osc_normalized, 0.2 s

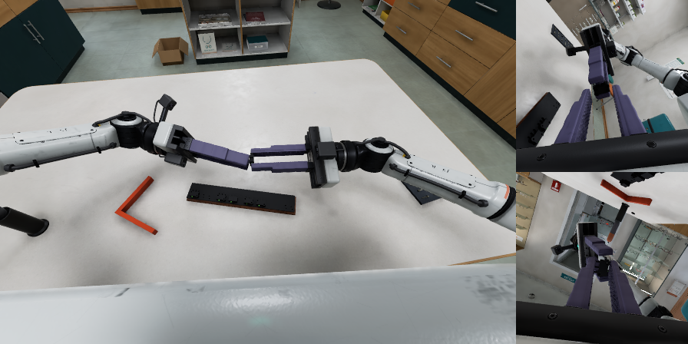R 400 -13 184, 1 100 -1, -96 0 -27, 22. L 396 16 184, -27 -95 -13, -42 0 91, 34. Base. Camera 141 -4 523, 56 -3 -83, -5 -100 0

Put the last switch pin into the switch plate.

[-0.011, -0.049, -0.011, -0.027, 0.015, -0.001, 0.99, 0.027, 0.073, 0.012, 0.000, 0.000, 0.000, 0.46, 0.000, 0.000, 0.000]
